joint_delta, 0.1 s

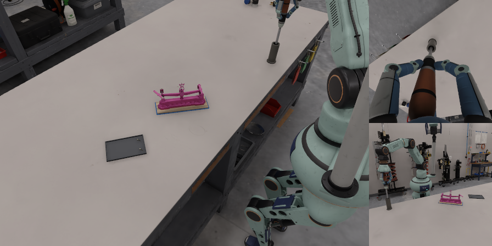R joints 50 37 68 3 68 -80, 375 -474 249, -3 -6 -100, 87 49 -6, 22, tips 0 -25 145, 14 8 143, -15 7 144. Torso joints 253. Base. Camera -14 779 836, 42 -55 -73, -80 -60 -1

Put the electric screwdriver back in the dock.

R499502504500494500485t498531482i479482483m529479476 B500500500
